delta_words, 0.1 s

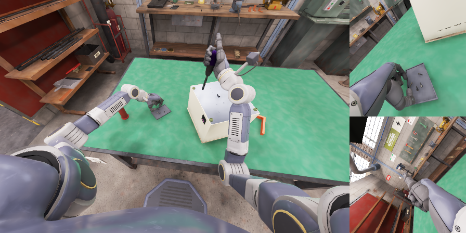R 101 229 483, -87 -15 46, 47 -3 88, 0, tips 66 95 80, 21 41 76, 5 35 70, -11 33 67, -29 46 75. L -115 597 488, 6 100 -6, -67 0 -74, 14, tips 18 -27 107, 18 -68 108, 7 -44 74, -10 -40 66, -21 -39 59. Base. Camera 1381, 0 82 58, 100 0 0

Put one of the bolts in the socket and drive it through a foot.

R right 0 tipaway 0t499501500i500500497m500502497r500501496l500500499 L right 1 down 6 away 1 open 1t500501500i500500500m500500500r500500500l500500500 B500500500
